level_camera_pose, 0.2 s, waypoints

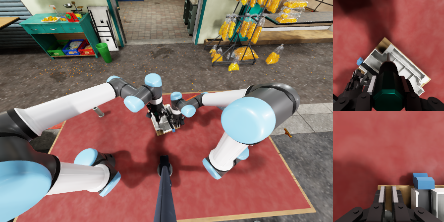R 94 819 414, 11 96 -27, -93 0 -37, 9. L -60 619 390, 0 100 -3, -90 1 44, 33. Camera 852, 0 83 56, 100 0 0
R523705354511596473407500463009 L485655348500600497410501544033

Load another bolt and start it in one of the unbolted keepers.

R523705354511595471407500463009 L485655348500600497410501545000
